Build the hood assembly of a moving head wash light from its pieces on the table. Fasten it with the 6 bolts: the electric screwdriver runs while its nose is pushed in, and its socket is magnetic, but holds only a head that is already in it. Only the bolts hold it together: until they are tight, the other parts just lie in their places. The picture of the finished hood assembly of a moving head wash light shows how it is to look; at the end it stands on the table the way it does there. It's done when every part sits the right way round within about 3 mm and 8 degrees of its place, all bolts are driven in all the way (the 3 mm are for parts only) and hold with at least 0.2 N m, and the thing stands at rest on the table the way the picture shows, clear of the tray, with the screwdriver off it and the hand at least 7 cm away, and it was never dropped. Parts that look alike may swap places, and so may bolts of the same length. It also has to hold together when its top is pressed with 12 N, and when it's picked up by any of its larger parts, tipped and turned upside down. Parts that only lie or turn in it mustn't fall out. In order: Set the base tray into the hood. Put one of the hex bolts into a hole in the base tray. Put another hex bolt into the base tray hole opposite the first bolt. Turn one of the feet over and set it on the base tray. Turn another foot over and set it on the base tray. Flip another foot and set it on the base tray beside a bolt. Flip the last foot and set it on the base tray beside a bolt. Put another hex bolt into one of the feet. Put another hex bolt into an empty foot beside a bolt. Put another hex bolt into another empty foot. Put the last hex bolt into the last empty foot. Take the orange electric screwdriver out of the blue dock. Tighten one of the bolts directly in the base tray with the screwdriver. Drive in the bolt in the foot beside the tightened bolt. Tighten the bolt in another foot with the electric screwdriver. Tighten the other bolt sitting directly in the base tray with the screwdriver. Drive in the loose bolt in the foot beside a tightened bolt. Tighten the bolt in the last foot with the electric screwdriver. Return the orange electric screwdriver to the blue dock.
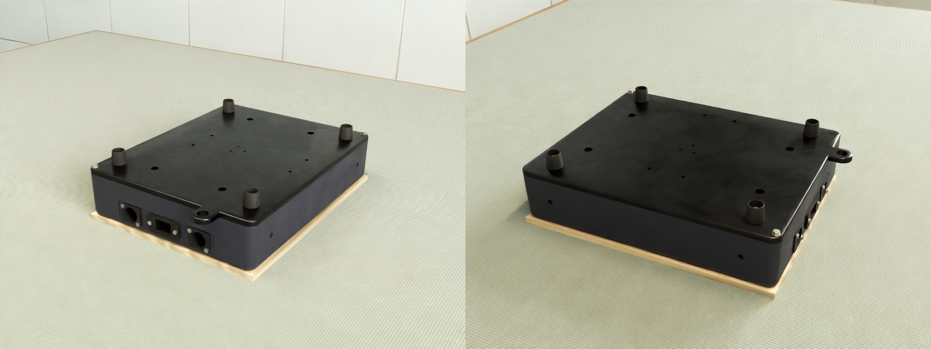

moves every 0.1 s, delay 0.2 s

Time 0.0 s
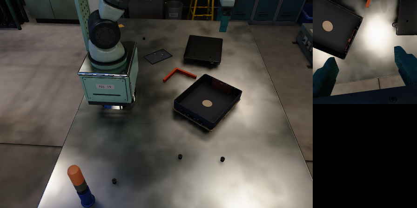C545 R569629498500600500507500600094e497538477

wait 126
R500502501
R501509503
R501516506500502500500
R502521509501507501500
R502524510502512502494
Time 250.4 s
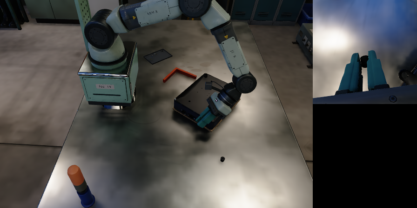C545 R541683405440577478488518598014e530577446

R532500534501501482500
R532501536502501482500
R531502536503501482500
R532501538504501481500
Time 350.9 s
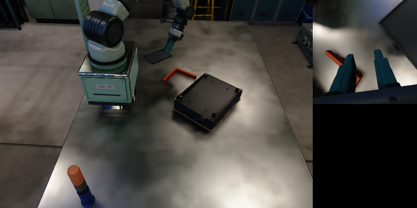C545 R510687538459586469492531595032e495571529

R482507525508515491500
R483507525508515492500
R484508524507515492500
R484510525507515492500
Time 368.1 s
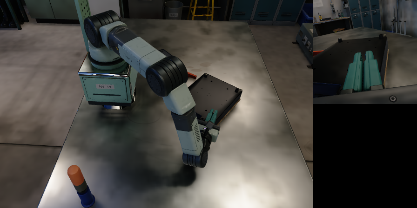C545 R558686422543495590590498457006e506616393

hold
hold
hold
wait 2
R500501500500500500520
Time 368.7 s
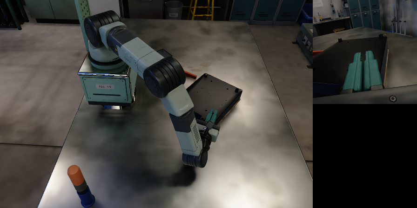C545 R558686422543495590590498457006e504616391

hold
hold
hold
hold
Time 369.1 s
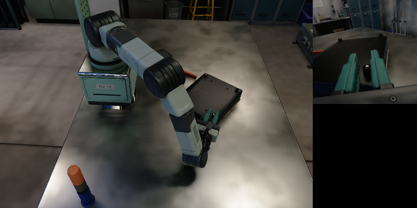C545 R558686422543495590590498456026e504616391

R500499500
hold
hold
hold
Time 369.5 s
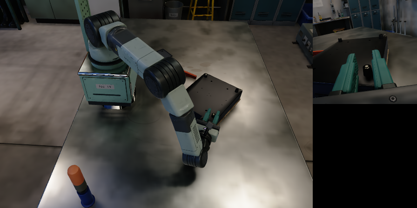C545 R558686422543496590590498457026e504616391

hold
hold
hold
hold
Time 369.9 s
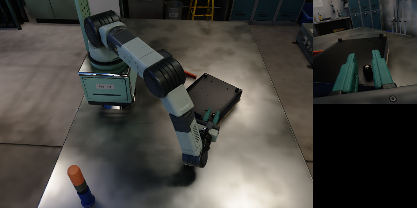C545 R558686422543496590590498457026e504616391

hold
hold
hold
hold
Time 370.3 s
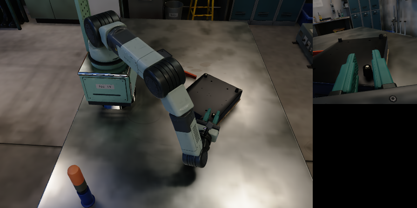C545 R558686422543495590590498457026e504616391

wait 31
R500498500
R500491500
R499484503499499500500
R498479511497496499500
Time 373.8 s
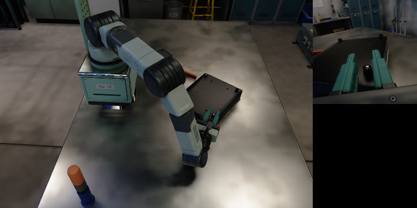C545 R558685422543495590590498457026e504614391

R497480520495492498500
R495487525492488497500
R494496525491486497505
R494499523490485497500
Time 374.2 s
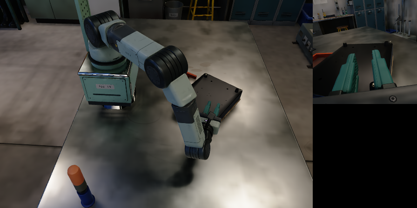C545 R557677428536500593593494464026e507603395

R494500521490485496500
R494501520491484495497
R493503521491484494500
R494503520491485494508
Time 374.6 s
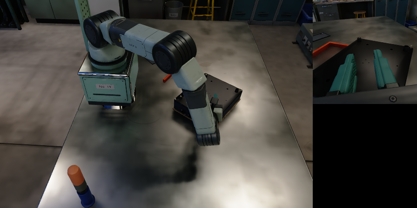C545 R554677438514513598598485488031e513597402

R494503520492484494500
R494503519493484494500
R494502519493484493500
R494503519493484493500
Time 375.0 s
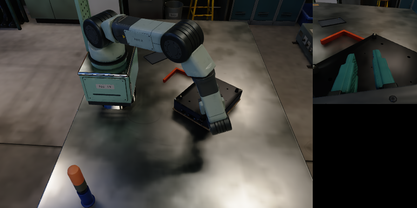C545 R551678447492525596596475514029e519593410

R495503519494484493505
R495503519494484493500
R494504519494484493500
R494503518495484492500
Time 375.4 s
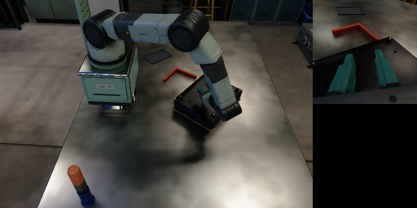C545 R549679455475535590588469536034e523590417

R495502518496484492500
R495502519496484492500
R496502519496483492503
R496502518496483492500
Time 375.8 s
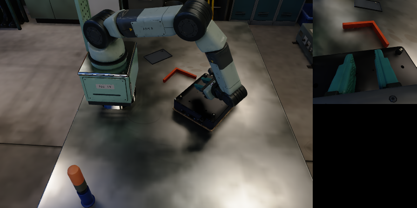C545 R547681463459545579572463558034e527586427

R496502517496484492500
R496502517497484492495
R496502518498483493500
R496502518498483493500
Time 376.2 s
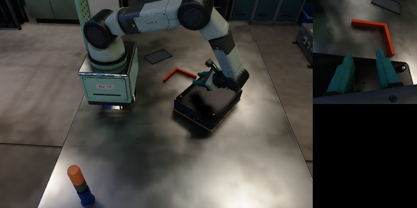C545 R545682471447556564550459577037e529582437

R497502519498483492500
R497502518499483492500
R496501518499483493500
R496501518499483493500
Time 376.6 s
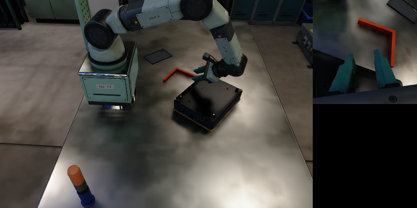C545 R543683480439565545520457588032e531579450

R497501518500483493500
R496501517500483493500
R496501517500483493500
R496501517500483493500
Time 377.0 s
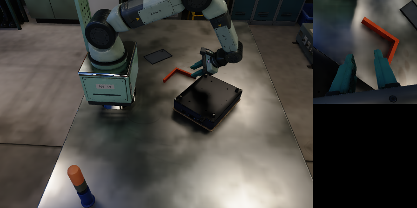C545 R542683487437571531496457590032e531577457

R495501518501482493500
R494501518501482494500
R494501517501483494500
R494501517501483494500
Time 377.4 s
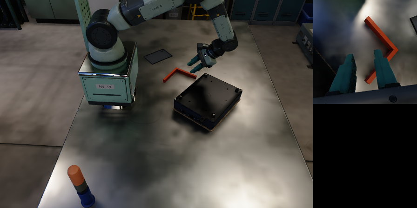C545 R539684495439578513464459584032e529573469

R493501517501483494500
R493501517502483494500
R492500517502482494500
R492500517502482495500
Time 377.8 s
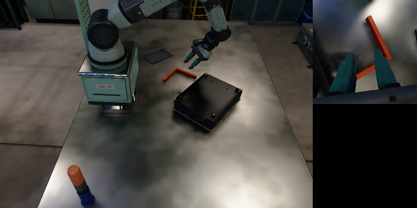C545 R537684502444583500443461572032e527571476

R492501517502483495500
R491502517502482495500
R491501517502482495500
R492501518502482495500
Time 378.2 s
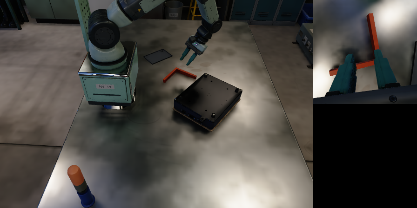C545 R533685510453587489423465552032e524568484

R493501517502483495500
R492502517503482496500
R493502517503482496500
R493502518502483496500
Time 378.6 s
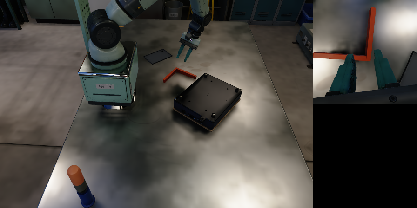C545 R529685518465591479408470525032e519566494

R492502519502482496500
R493502518502482496500
R493502519503482497500
R493503518503482497500
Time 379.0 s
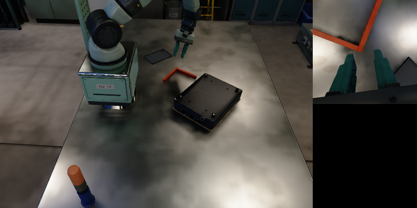C545 R526686525475594475403475501032e516565499

R493503518503482497500
R493502518503482497500
R493502519503481497500
R493503519502482497500
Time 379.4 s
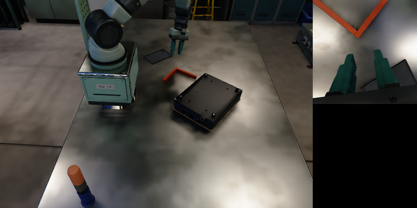C545 R523688534488596474407481470032e511564507

R493504519502482497500
R493504519503482497500
R492503518503482498500
R492503518503482498500
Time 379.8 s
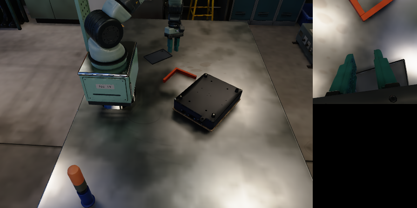C545 R520689542499597476417485447032e508565512

R493503519503482498500
R494504520502482498500
R494504520502482497500
R493504520503482498500
